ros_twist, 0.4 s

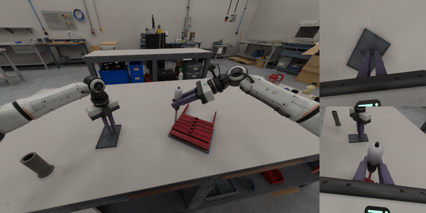R 590 -55 179, 15 81 -56, 98 -18 0, 30. L 546 275 28, -1 -1 -100, 74 -67 0, 12. Base. Camera 158 3 458, 82 3 -57, 4 -100 0

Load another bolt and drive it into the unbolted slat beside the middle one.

right_twist: {linear: {x: 0.000, y: 0.000, z: 0.000}, angular: {x: 0.00, y: 0.00, z: 0.00}}
right_gripper: {position: 0.020}
left_twist: {linear: {x: -0.016, y: -0.016, z: -0.001}, angular: {x: -0.01, y: 0.00, z: 0.00}}
left_gripper: {position: 0.010}
cmd_vel: {linear: {x: 0.000, y: 0.000}, angular: {z: 0.000}}
